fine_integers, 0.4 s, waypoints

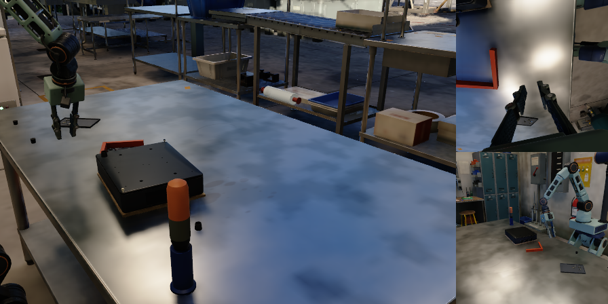R 417 -12 95, 0 40 -92, -100 3 1, 30. Base. Camera 83 -1298 532, 55 74 -38, 80 -59 -1
41749,-1204,9490,-19703,20255,4142,3009,0,0,0

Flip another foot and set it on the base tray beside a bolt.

39530,7770,7260,-18092,16503,8153,3004,-1,-31,-1
